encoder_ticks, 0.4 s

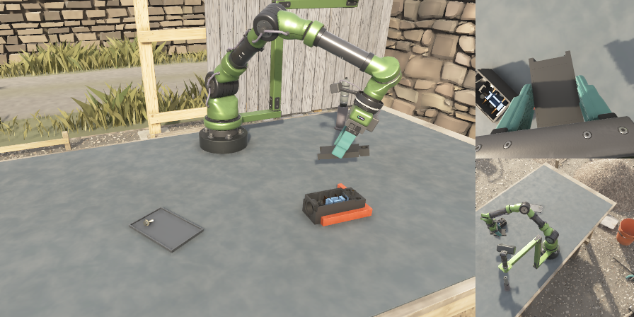R joints -11 45 32 76 -62 107 -38, 395 188 112, -23 -31 -92, -76 65 -3, 60. Camera 1104 -386 493, -84 33 -43, 37 93 -1
1926,2563,2409,2909,1346,3271,1619,60

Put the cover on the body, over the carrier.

1913,2614,2335,2807,1183,3316,1259,50
